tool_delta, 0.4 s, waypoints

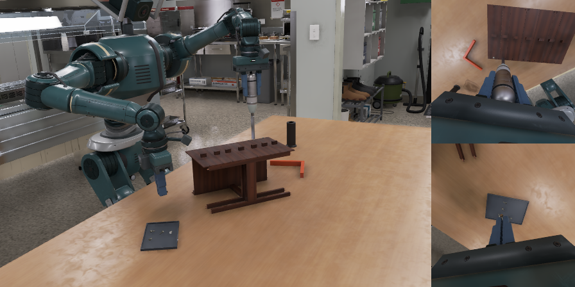R -170 460 1092, 4 100 6, 43 4 -90, 2. L 107 271 1451, 1 100 0, -97 0 -23, 34. Base. Camera 595, -2 29 96, 100 5 0

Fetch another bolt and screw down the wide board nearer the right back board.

R576467444511519486498 L500501508500500500466 B500500500
